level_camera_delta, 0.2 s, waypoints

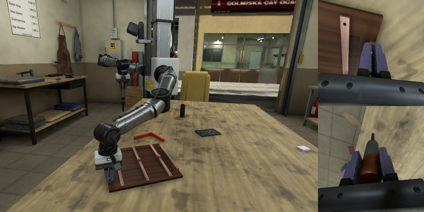R -270 212 1369, -7 98 19, 94 0 35, 30. L -183 442 616, 0 100 -1, -93 0 -35, 4. Base. Camera 1235, 1 25 97, 100 -2 0

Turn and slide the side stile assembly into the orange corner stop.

R500499500500500500470 L500500500500500500496
